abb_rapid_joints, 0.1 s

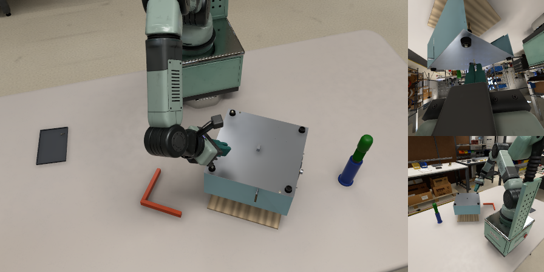R joints 25 47 7 87 31 79 39, 467 -65 250, -23 69 -69, -95 -31 1, 5. Camera 1046 -285 1085, -60 17 -78, 27 96 0
MoveAbsJ [24.8,47.1,7.3,87.4,30.9,78.6,38.5], vmax, fine, tool0;
g_MoveTo 4.6;

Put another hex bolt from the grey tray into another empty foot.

MoveAbsJ [22.0,51.5,9.8,81.6,35.8,79.8,43.1], vmax, fine, tool0;
g_MoveTo 0.3;
